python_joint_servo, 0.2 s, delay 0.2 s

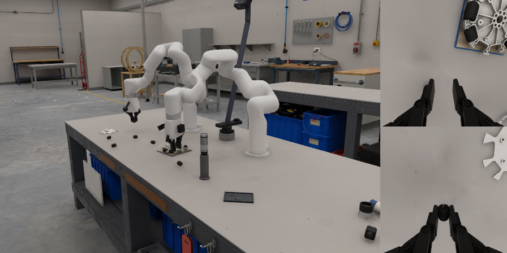R joints 31 17 -74 136 25 46 -96, 361 -605 843, -4 6 -100, 56 -82 -7, 20. L joints 94 47 -83 125 58 69 -92, 469 162 846, -10 -7 -99, -94 -31 12, 34. Camera 1298 1583 1344, -53 -82 -24, -84 55 -2
right.servo_j([0.540, 0.304, -1.293, 2.375, 0.441, 0.803, -1.673])
right.gripper.move(0.020)
left.servo_j([1.644, 0.823, -1.441, 2.186, 1.006, 1.198, -1.599])
left.gripper.move(0.034)

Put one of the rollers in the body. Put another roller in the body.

right.servo_j([1.111, 0.251, -1.648, 2.503, 0.422, 0.825, -1.445])
right.gripper.move(0.000)
left.servo_j([1.588, 0.813, -1.427, 2.254, 0.989, 1.057, -1.955])
left.gripper.move(0.037)
